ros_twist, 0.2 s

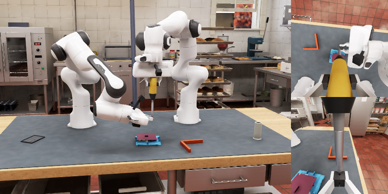R 591 3 182, -8 97 -22, 100 9 0, 1. L 589 17 358, 2 -1 -100, 10 -99 1, 37. Camera 2123 -259 612, -97 15 -20, 15 99 0

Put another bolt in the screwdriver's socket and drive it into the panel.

right_twist: {linear: {x: 0.000, y: 0.000, z: 0.000}, angular: {x: 0.00, y: 0.00, z: 0.00}}
right_gripper: {position: 0.000}
left_twist: {linear: {x: 0.000, y: 0.000, z: 0.000}, angular: {x: 0.00, y: 0.00, z: 0.00}}
left_gripper: {position: 0.027}
